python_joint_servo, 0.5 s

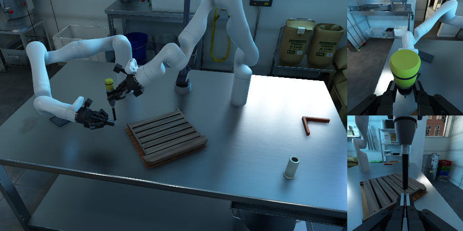R joints -59 89 -65 90 -6 59 114, 519 -242 129, 0 99 -15, 100 0 0, 1. L joints 34 37 1 84 -70 43 -80, 518 -205 278, 7 -81 -59, -100 -8 -1, 31. Camera 1415 219 914, -78 -15 -61, -19 98 0
right.servo_j([-1.024, 1.548, -1.141, 1.568, -0.107, 1.024, 1.981])
right.gripper.move(0.001)
left.servo_j([0.588, 0.645, 0.016, 1.473, -1.217, 0.757, -1.393])
left.gripper.move(0.031)

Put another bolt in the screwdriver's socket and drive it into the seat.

right.servo_j([-1.024, 1.547, -1.142, 1.568, -0.108, 1.024, 1.980])
right.gripper.move(0.000)
left.servo_j([0.583, 0.652, 0.008, 1.486, -1.231, 0.747, -1.367])
left.gripper.move(0.000)
